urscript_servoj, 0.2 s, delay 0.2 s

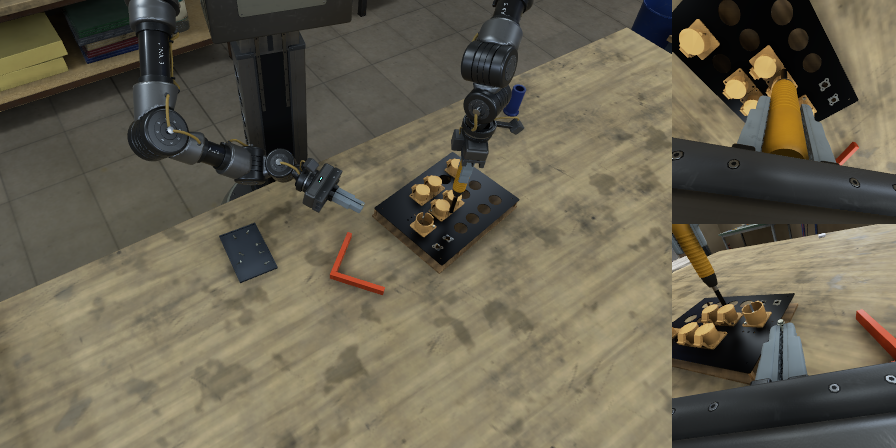R joints 58 16 -123 92 46 -28 -120, 544 58 104, 68 71 -19, 72 -70 -1, 2. L joints 104 30 -124 86 -64 14 31, 582 297 188, 0 0 -100, 91 -42 0, 30. Torso joints 773. Base. Camera 1242 -256 1047, -56 21 -80, 31 95 3
servoj([1.0151, 0.2864, -2.1481, 1.5977, 0.8110, -0.4878, -2.0875]) # right
rq_move(251) # right
servoj([1.8117, 0.5260, -2.1615, 1.5010, -1.1194, 0.2384, 0.5374]) # left
rq_move(185) # left
set_torso([0.773])
set_base([0.000, 0.000, 0.0000])

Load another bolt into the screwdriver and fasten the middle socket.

servoj([1.0099, 0.2765, -2.1480, 1.5808, 0.8164, -0.4721, -2.0904]) # right
rq_move(255) # right
servoj([1.8043, 0.5249, -2.1646, 1.4949, -1.1130, 0.2392, 0.5276]) # left
rq_move(255) # left
set_base([0.000, 0.000, 0.0002])
